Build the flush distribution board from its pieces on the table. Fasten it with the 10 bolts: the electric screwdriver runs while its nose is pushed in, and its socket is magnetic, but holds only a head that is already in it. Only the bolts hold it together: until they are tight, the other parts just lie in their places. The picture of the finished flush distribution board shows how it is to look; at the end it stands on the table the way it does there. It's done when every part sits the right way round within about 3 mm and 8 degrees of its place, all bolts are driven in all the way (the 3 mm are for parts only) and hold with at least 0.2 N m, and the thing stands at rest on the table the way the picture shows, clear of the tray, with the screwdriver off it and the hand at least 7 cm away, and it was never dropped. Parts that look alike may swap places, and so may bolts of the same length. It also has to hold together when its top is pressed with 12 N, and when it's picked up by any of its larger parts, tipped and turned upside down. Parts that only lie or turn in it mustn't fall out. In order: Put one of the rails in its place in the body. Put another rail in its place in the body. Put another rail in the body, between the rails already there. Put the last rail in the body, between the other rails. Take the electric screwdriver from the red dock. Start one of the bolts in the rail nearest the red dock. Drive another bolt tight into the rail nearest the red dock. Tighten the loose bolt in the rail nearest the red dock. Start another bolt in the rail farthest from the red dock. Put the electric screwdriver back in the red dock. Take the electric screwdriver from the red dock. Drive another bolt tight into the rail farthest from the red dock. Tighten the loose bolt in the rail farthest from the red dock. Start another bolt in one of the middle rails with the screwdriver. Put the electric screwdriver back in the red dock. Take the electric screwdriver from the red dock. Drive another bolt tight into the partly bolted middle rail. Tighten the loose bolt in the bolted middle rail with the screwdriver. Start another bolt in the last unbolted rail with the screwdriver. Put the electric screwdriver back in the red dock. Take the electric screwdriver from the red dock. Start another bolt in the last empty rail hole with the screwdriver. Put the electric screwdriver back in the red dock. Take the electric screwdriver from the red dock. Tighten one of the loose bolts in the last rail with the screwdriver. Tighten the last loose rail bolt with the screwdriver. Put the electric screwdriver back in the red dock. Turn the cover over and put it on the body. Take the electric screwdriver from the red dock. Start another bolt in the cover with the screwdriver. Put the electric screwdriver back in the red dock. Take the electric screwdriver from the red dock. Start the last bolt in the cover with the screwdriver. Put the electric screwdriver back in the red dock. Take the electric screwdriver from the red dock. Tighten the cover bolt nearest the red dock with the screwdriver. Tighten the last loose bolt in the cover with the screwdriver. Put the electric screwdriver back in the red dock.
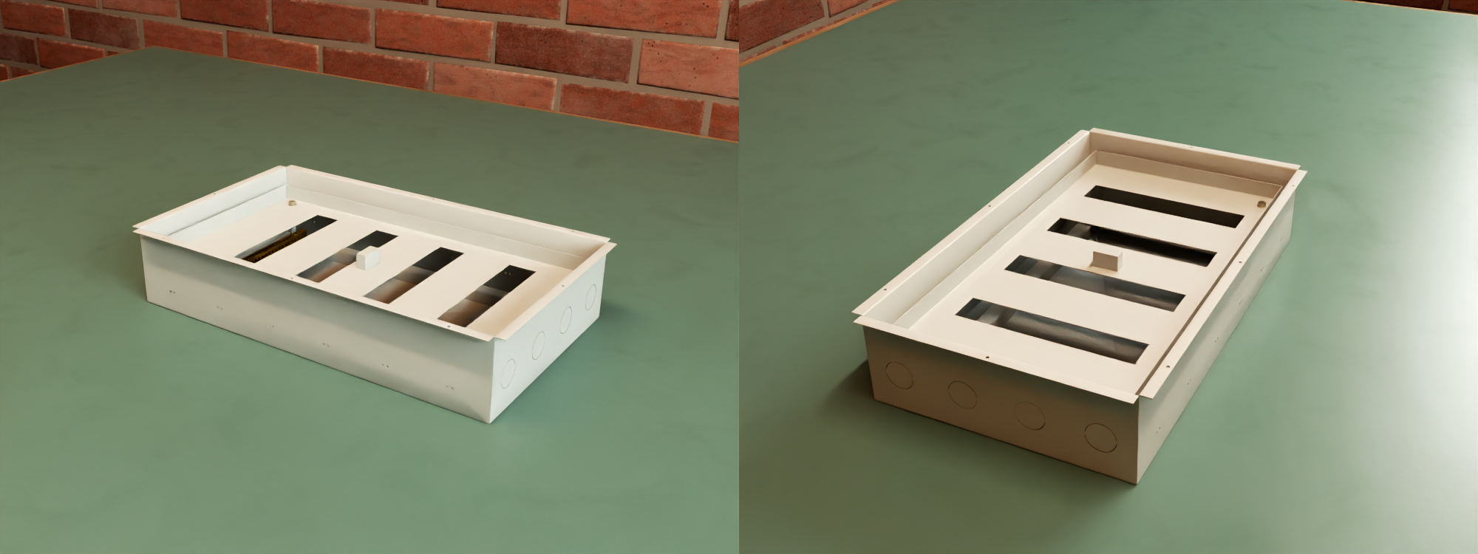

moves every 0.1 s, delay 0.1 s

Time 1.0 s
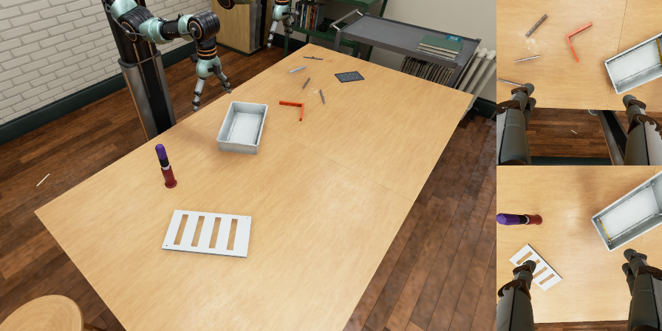C546 R468636463501600501566499575126t500425646i512574647m488574647e404593510 L534634578499600497434497425126t500575645i512426647m488426647e476602627

R498499500 L498499500
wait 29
R499498500500500499500 L499499499
R499493501498500497500 L499499495498501498500
R498488501497500495500 L498498488495501496500
R498483501496500493500 L497498479491502493500
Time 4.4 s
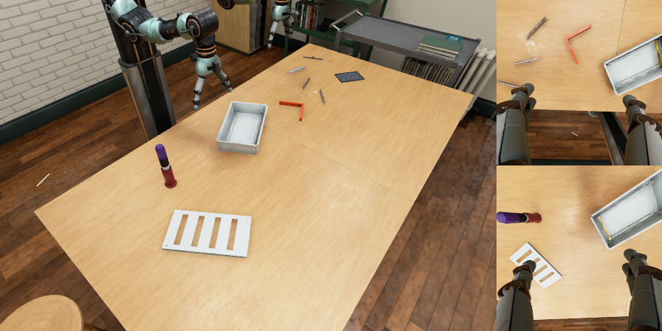C546 R468634463504600499566498575126t500425646i512574647m488574647e404593510 L534634576501600495433497426126t500575645i512426647m488426647e476602626

R497480501495500492500 L497497469487503491500
R497483501495500493500 L497496461484503490500
R498488501497500495500 L497495458481502489500
R499493500 L496494461482502489500
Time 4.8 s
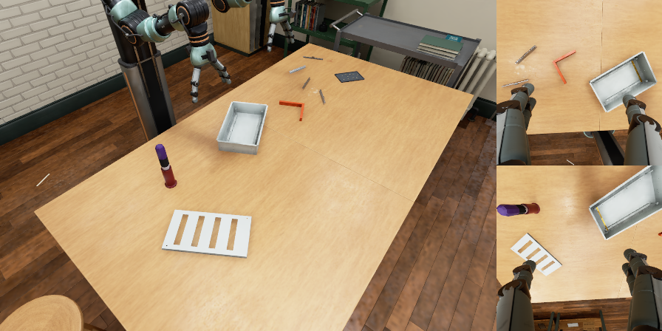C546 R468627463514599492566496575126t500425646i512574647m488574647e401597514 L533633561513596475430491429126t500575645i512426647m488426647e471605625

L495494467485502491500
L497495478489501494500
L497497486492500496500
hold
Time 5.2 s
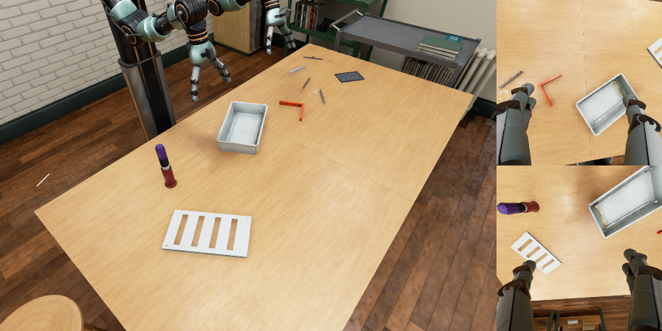C546 R468626463515599492566496575126t500425646i512574647m488574647e401597515 L533631548523587456427486433126t500575645i512426647m488426647e464608623

hold
L499499501
hold
hold
hold
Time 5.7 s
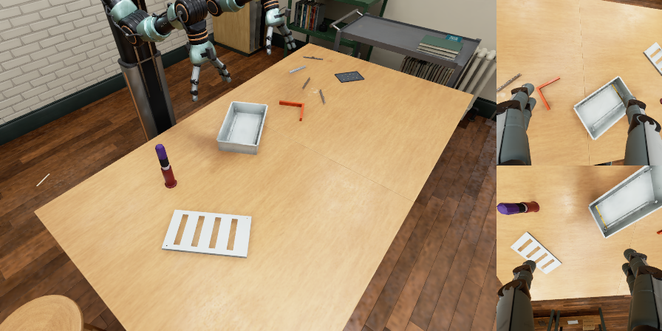C546 R468626463515599492566496575126t500425646i512574647m488574647e401597515 L532631547524586454427485433126t500575645i512426647m488426647e463609623

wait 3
B500504500
B500510500
R499499501499500500500 B501516500
R501499503 B501522500
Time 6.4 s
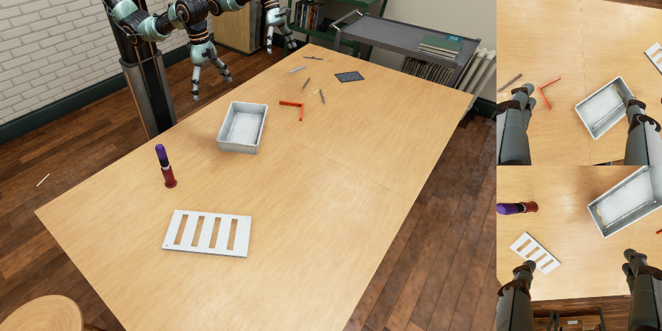C546 R469626464515599492566496575126t500425646i512574647m488574647e402597516 L534631548524586454427485433126t500575645i512426647m488426647e464609625

B501529500
B501535500
L500499502 B501541500
B501546500
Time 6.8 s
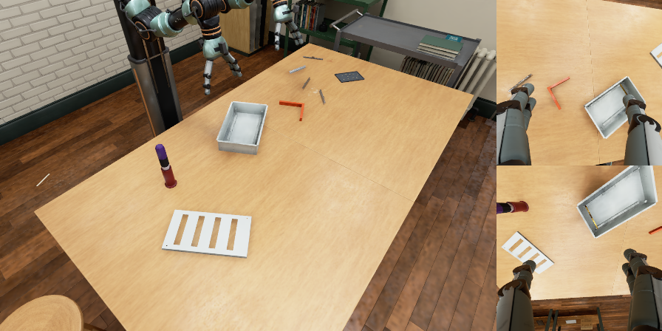C546 R478626474515598491566496575126t500425646i512574647m488574647e410597525 L543631559524586454427485433126t500575645i512426647m488426647e473609634

B501551500
B502554500
B502558500
B502562500
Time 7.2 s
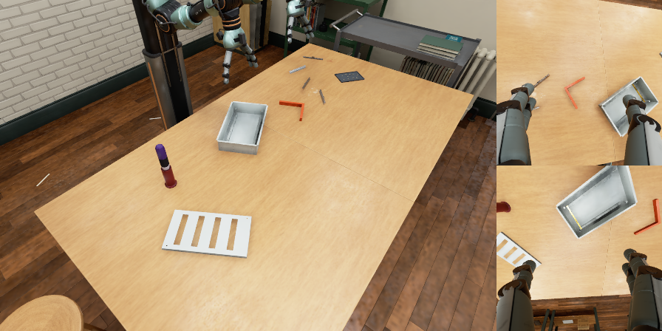C546 R494626492515598491566496575126t500425646i512574647m488574647e425597542 L559631576524586454427485433126t500575645i512426647m488426647e487609650

B502565500
B502569500
B502569500
B502572500
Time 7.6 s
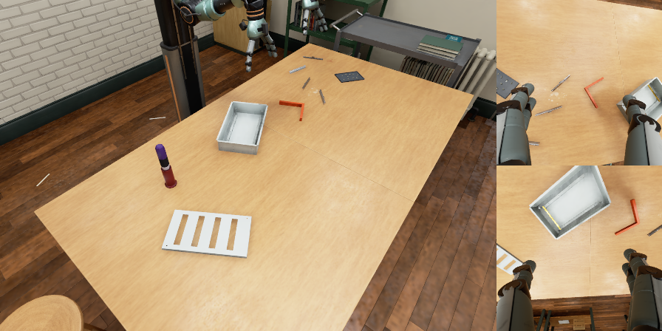C546 R514626513515598491566497575126t500425646i512574647m488574647e444597562 L578631597524586454427485433126t500575645i512426647m488426647e507609671

B502572500
B502571500
B502570500
B502571500
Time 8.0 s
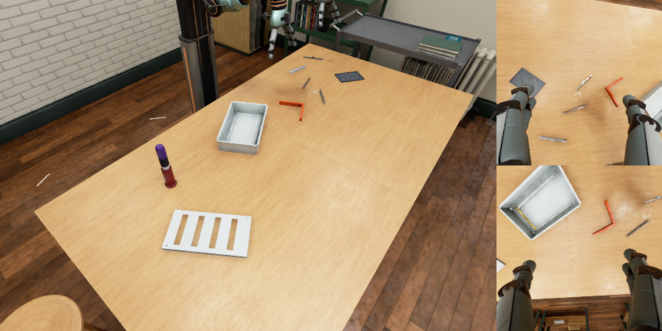C546 R536626537515598491566497575126t500425646i512574647m488574647e466597586 L600631621524586454427485433126t500575645i512426647m488426647e528609694

B502568500
B502566500
B502564500
B502562500
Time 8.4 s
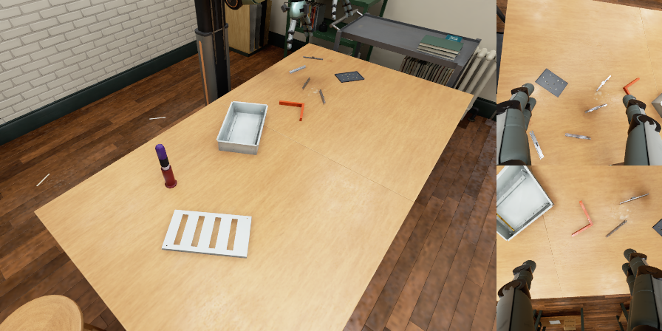C546 R556626559515598491566497575126t500425646i512574647m488574647e486597609 L620631643524586454427485433126t500575645i512426647m488426647e549609717

B502557500
B502552500
B501549500
B501543500
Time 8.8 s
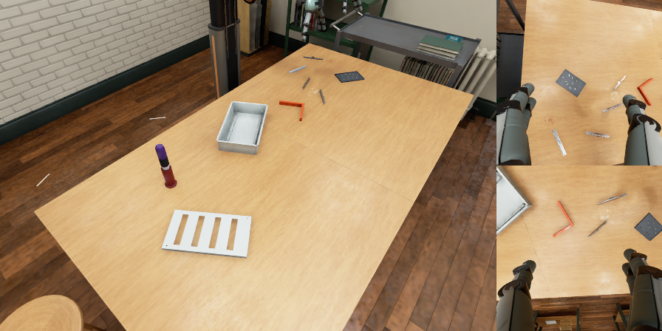C546 R573626578515598491566497575126t500425646i512574647m488574647e504597628 L638631662524586454427485433126t500575645i512426647m488426647e566609736

B501538500
B501532500
B501527500
B500520500
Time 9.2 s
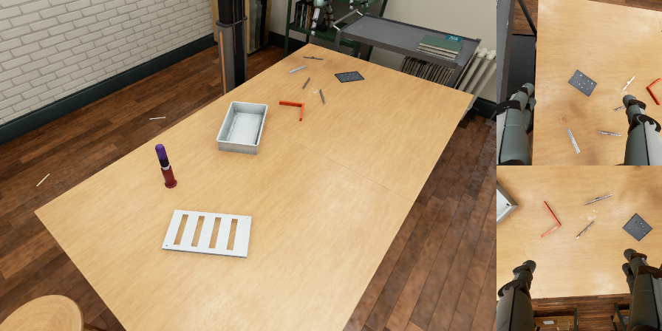C546 R583626590515598491566497575126t500425646i512574647m488574647e515597640 L648631674524585454427485433126t500575645i512426647m488426647e578609748

B500514500
B500508500
hold
hold
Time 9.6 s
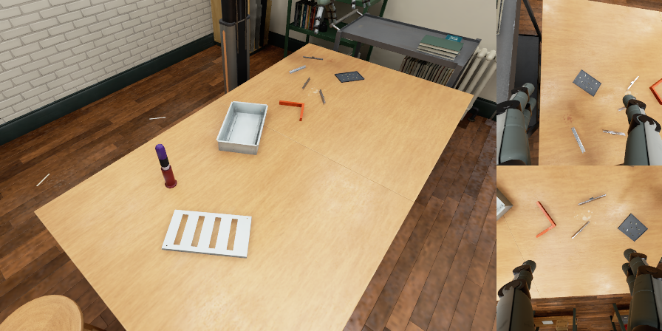C546 R587626594515598491566497575126t500425646i512574647m488574647e520597645 L652631678524585454427485433126t500575645i512426647m488426647e582609753

hold
hold
hold
hold
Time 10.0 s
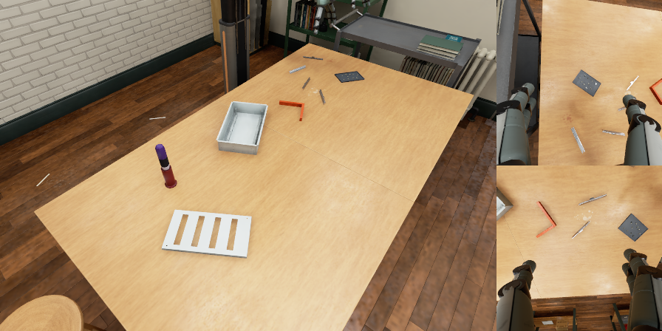C546 R587626593515598491566497575126t500425646i512574647m488574647e520597646 L651631677524586454427485433126t500575645i512426647m488426647e582609754

hold
hold
R498499500
hold
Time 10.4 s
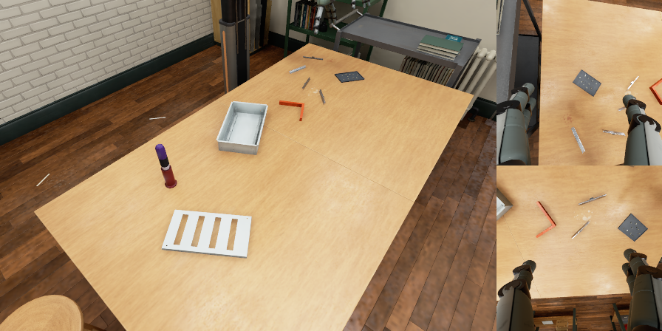C546 R587626593515598491566497575126t500425646i512574647m488574647e520597646 L651631678524586454427485433126t500575645i512426647m488426647e582609754

hold
hold
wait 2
R499501500 L499501500
R499505500e501505498 L499504500e501505498
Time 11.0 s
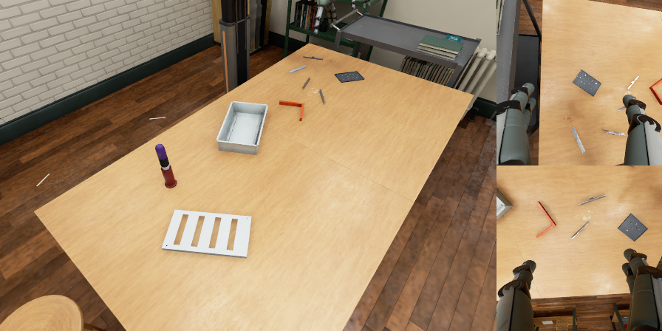C546 R587626594515598491566497575126t500425646i512574647m488574647e520597646 L651631678524586454427485433126t500575645i512426647m488426647e582609754

R498510500e501510498 L498509500e501511498
R498513500e501515498 L499513500e501515498
R499517500e501518499 L499518501e501519499
R499521500e501522499 L499521501e501523499
